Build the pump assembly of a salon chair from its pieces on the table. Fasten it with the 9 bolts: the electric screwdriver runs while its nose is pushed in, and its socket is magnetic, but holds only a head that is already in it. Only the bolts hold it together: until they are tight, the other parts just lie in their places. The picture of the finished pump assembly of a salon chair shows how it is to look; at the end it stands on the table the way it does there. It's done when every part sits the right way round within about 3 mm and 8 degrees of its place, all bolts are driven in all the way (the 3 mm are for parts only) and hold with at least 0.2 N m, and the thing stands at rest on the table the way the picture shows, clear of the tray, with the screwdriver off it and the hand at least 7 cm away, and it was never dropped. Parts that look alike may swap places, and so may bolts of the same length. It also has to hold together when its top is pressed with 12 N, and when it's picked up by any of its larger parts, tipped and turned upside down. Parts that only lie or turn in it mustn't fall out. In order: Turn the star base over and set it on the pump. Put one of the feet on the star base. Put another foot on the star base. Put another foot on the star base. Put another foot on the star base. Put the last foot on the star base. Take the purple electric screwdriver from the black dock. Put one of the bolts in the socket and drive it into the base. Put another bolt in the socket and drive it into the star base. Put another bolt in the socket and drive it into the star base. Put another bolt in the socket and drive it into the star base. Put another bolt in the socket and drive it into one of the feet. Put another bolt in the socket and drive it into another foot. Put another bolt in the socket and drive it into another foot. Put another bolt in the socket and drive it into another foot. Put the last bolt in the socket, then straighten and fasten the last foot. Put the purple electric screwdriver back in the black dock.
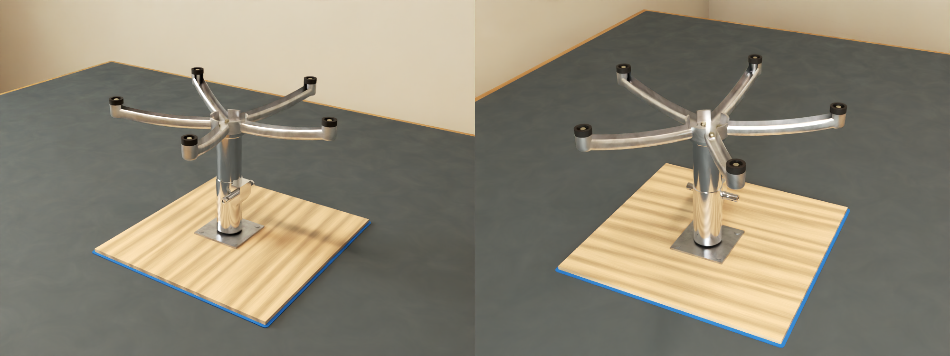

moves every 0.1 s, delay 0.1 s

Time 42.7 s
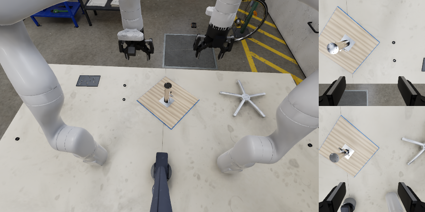C560 R554614374500600501600500494085e590530304 L478623384500600500400500506085e425533326

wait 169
R502501500500501500500
R505503500500504500500
R511507502500510500500
R517511504500515500500
R525515505500520500500
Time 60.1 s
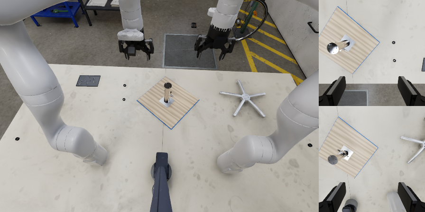C560 R556615374500600501599500487085e590530303 L478623384500600500400500506085e425533326

R533517507500525500500
R539519509500527500493
R542520511500527500500
R543520511500527500486
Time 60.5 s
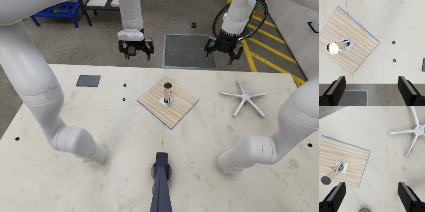C560 R569623377501600500588499453085e592530303 L478623384500600500400500506085e425533326

R545520511501528500500
R546520510501528500493
R547520509500527500500
R548522506500527500494
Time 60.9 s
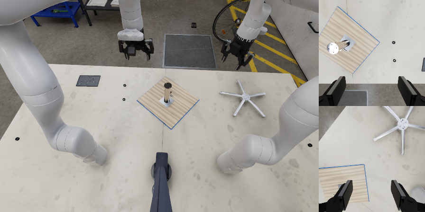C560 R589631382501600500562500421063e595531306 L478623384500600500400500506085e425533326

R547523503501527500500
R546523500501527500493
R545524497500528500500
R544525493500528499496
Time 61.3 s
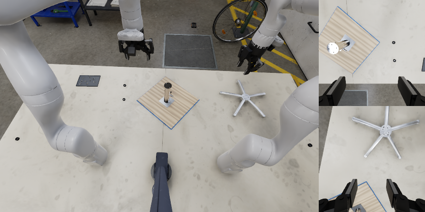C560 R609641383500600500525500403048e600532310 L478623384500600500400500506085e425533326

R540527490500527499500
R537528488501527499500
R535530485501527500500
R531532484501527500500
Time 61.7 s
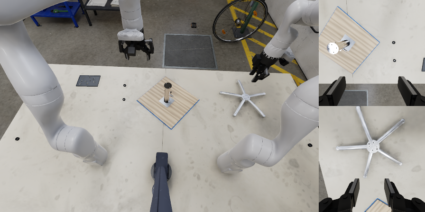C560 R627653379500600499484499401044e604534314 L478623384500600500400500506085e425533326

R527534483500528499500
R522535484500528499503
R519536485500527500500
R514536487501526500500
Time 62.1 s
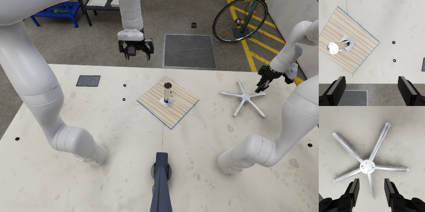C560 R639668372500600499445499417044e609537319 L478623384500600500400500506085e425533326

R510534490501523499495
R506527493500518499500
R503519496500512500500
R501511498500507500500
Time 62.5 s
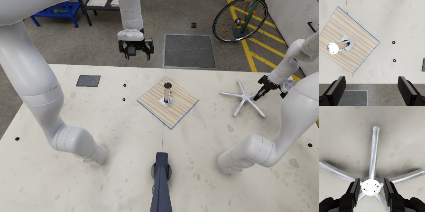C560 R644682367500600499420499440042e614542326 L478623384500600500400500506085e425533326

hold
hold
hold
hold
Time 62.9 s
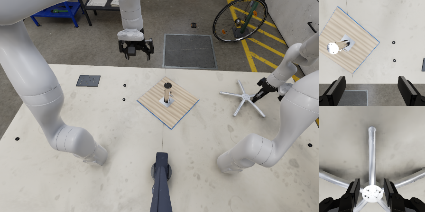C560 R644685366500600499416499445042e614543328 L478623384500600500400500506085e425533326

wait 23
R500502500
R500505500
R499509500
R499511500
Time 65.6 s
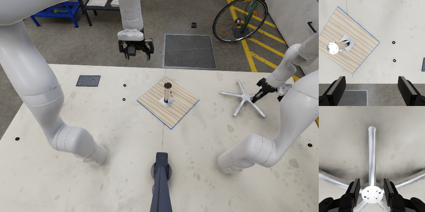C560 R644686366500600499416499445042e615543328 L478623384500600500400500506085e425533326

R499514500
R499516499
R499515499
R500512500
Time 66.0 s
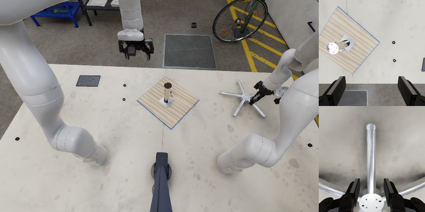C560 R644692366500600499416499445042e617546332 L478623384500600500400500506085e425533326

R500509500
R500506500
R500503500
hold
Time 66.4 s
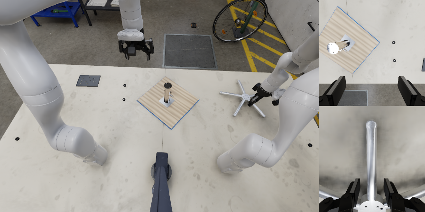C560 R644696366500600499416499445042e619548334 L478623384500600500400500506085e425533326

hold
R500500500501500500460
R500500500501500500460
R500500500500500500460
R500500501500500500465
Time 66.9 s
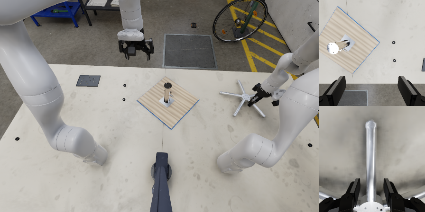C560 R644696366500600500416500445035e619548334 L478623384500600500400500506085e425533326

hold
hold
hold
hold
hold
hold
hold
hold
hold
hold
hold
R500500500
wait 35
R500498500 L500500500500499499500
R500496500 L501500500500496497500
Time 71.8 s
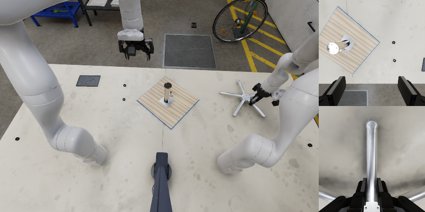C560 R644696366500600500416500445016e619548334 L478623384500600500400500506085e425533326

R499491501 L501499501499492495500
R496486502500502501500 L502499502498488492500
R491481503500504503500 L503498502497484488500
R484478503500507506500 L504498502497481485500
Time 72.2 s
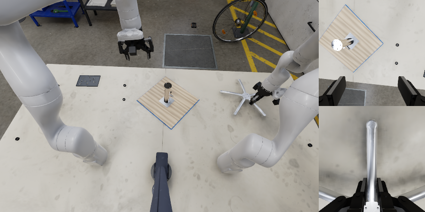C560 R643693367500600499416499446016e617546332 L479622384507600498400507495085e423532324

R477476505500510508500e490491489 L503497503495479485494
R472476506499513509500 L503497504493478484500
R468477507499515511500 L503497504492478484488
R467478507498516512500 L503497504491479484500
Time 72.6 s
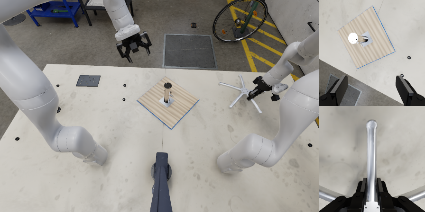C560 R634683369489599500409490459016e613542328 L480621386529596497410526464079e418531320

R467477508498515512500 L503497504490480484494
R466477508497515512500 L502497504489480484500
R466477508497515512500 L502497503487480484494
R467477507496514512500 L503497504486481483500
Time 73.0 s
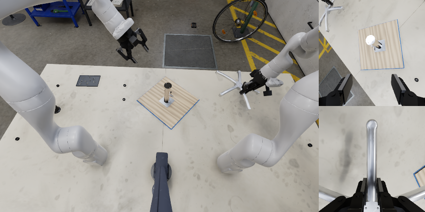C560 R620673372473596501405474482016e610540324 L481620388551586495433536435066e415531319

R467477506495514512500 L503497504485483483494
R467476507495514512500 L503497504484484484500
R467475507494514512500 L504496503483484485495
R468476506494514512500 L504497503482485485500
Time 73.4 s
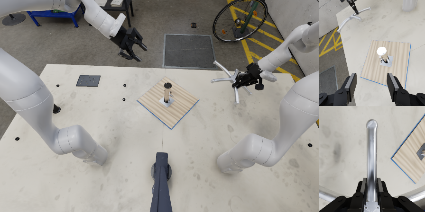C560 R605663375457590502410457504016e608538322 L482619389570571494462531413053e410532322

R468477506493513512500 L505497503481486484496
R467477507493513513500 L505497503481487484500
R466476507492513513500 L506496502480489485500
R467476506491512512500 L507497502479490485500
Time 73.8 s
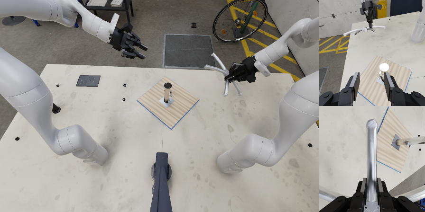C560 R591653378443582503422444527016e606538321 L484618390585552493487510401043e405535329

R467476506491511512500 L507498503479491484500
R467476507491511512500 L509498502479493484500
R468476508490511512500 L510498501478494485500
R467477507490511512500 L511497501477495485500
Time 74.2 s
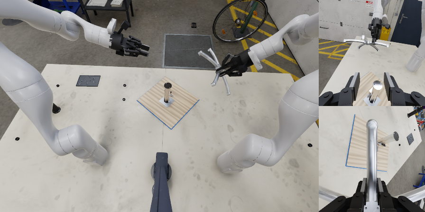C560 R577643381430571504439437548016e605537321 L487617391595530493499479402043e398541339

R467477506489510512500 L511497501478496486500
R467476506489510513500 L510498500481497487500
R468476508489509512500 L509499499485498490500
R468477507488508512500 L507500500489499493500
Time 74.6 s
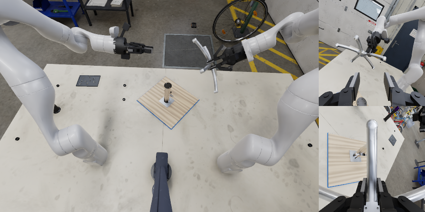C560 R562633384419558505459438567016e603537322 L492616391599508492497449414043e394549350

R468476507488508512500 L505499500494500496500
R469476507488508513500 L502499500497500498500
R467476507487507513500
R468477507487506512500
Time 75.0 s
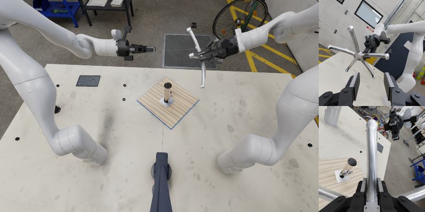C560 R548622387410544506479446581016e601538324 L494616391600500493494440420043e392552354

R468476507487506512500
R467475507486506512500
R468476507486505512500
R467476507486504512500
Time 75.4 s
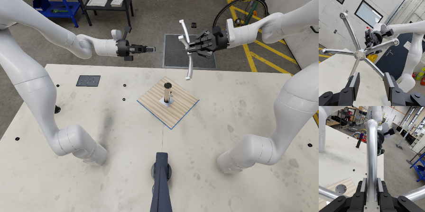C560 R534612391404529507495462592016e599538326 L494616391600500493494440420043e392552355

R468476507486503513500
R468476507486503513500
R470478507486503512500
R473479505488502510500
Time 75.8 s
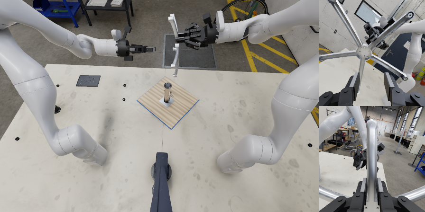C560 R520602394401512507505483598016e597540329 L494616391600500493494440420043e392552355

R479483504491501508500
R486489503494501506500
R492494502496501503500
hold
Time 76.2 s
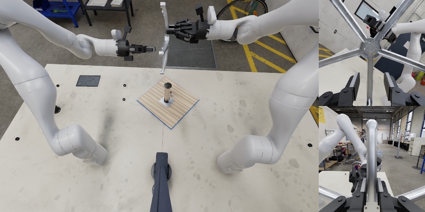C560 R511594396400501507507498600016e595541332 L494616391600500493494440420043e392552355

R499498500
hold
R500500500
hold
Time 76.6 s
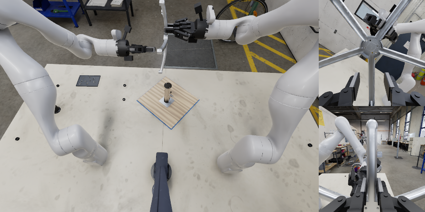C560 R510594396400500508508500600016e595541332 L494616391600500493494440420043e392552355

R500500500500500501500
hold
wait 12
L502500499
L506500499
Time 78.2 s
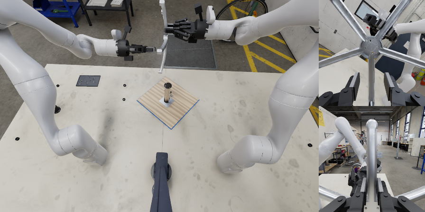C560 R510594396400499508508500600016e595541332 L494616391600500493494440420043e392552355

L511500499
L515501500
L517501500
L518500499
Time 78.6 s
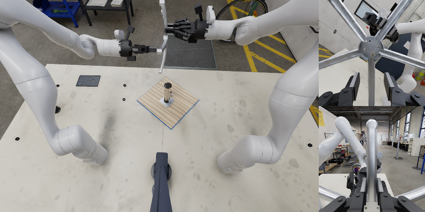C560 R510594396400499508508500600016e595541332 L498616391600500493494440420043e394553356

L516500499500500500500
L513500499
L508500500
L505500500
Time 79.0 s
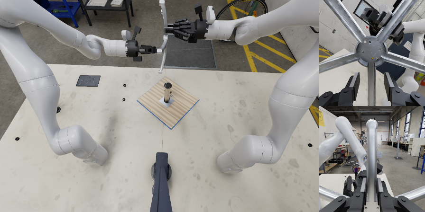C560 R510594396400499508508500600016e595541332 L505616390600500492493440420043e398553358

L503500500
hold
hold
L500500500500500500460
